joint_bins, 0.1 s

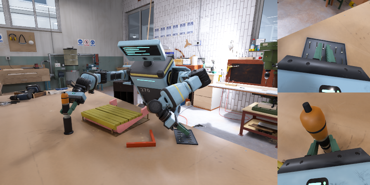R joints 128 8 -93 45 -105 36 23, 846 -48 880, 76 32 -57, 39 -92 0, 35. L joints 141 44 -127 88 -99 112 155, 504 468 782, -37 71 -60, 89 46 0, 13. Torso joints 255. Base. Camera 1240 719 1153, -78 -59 -22, -60 80 0

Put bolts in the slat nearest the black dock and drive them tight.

128 128 128 128 128 128 128 0 127 127 128 127 128 127 128 31 128 128 128 128
